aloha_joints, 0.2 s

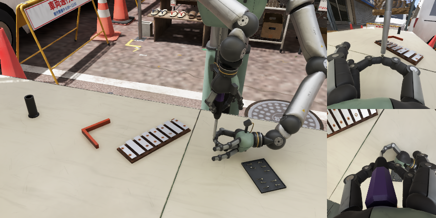R joints 105 -15 -127 53 -72 40 24, 585 45 219, -10 -9 -99, -67 74 0, 21, tips 0 -21 144, 23 77 145, 0 18 145, -23 78 145. L joints 31 31 -59 62 -22 47 118, 588 39 75, 30 -96 0, -96 -30 1, 0, tips 0 8 128, 23 -78 145, 0 -5 131, -23 -77 145. Torso joints 772. Base. Camera 1496 111 808, -80 -24 -56, -29 96 1
[0.548, 0.545, -1.027, 1.090, -0.376, 0.825, 2.058, 0.00, 0.000, 0.008, 0.128, 0.023, -0.078, 0.145, 0.000, -0.005, 0.131, -0.023, -0.077, 0.145, 1.840, -0.265, -2.219, 0.924, -1.261, 0.689, 0.425, 0.17, 0.000, -0.021, 0.144, 0.023, 0.077, 0.145, 0.000, 0.018, 0.145, -0.023, 0.078, 0.145, 0.772, 0.000, 0.000, 0.000]

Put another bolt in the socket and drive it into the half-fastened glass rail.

[0.548, 0.545, -1.027, 1.090, -0.376, 0.824, 2.058, 0.00, 0.000, 0.005, 0.126, 0.023, -0.078, 0.145, 0.000, -0.001, 0.128, -0.023, -0.078, 0.145, 1.840, -0.265, -2.217, 0.923, -1.264, 0.689, 0.430, 0.05, 0.000, 0.003, 0.133, 0.023, 0.077, 0.145, 0.000, -0.017, 0.125, -0.023, 0.078, 0.145, 0.772, 0.000, 0.000, 0.000]
